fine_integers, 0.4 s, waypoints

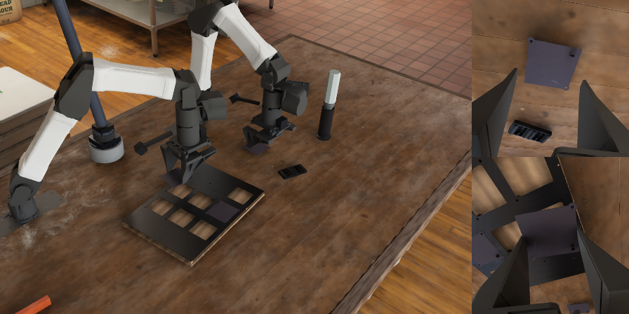R 290 11 75, 1 1 -100, -99 11 -1, 60. L 310 327 37, 0 0 -100, 6 100 0, 75. Camera 1034 -653 883, -51 62 -60, 75 66 4
29020,1104,7536,-20817,23327,-21,5987,30982,32711,3684,889,31356,-18,7485

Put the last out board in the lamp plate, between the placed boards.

28942,2310,5947,-22888,21217,-94,5731,30989,32712,3692,896,31353,-18,7485
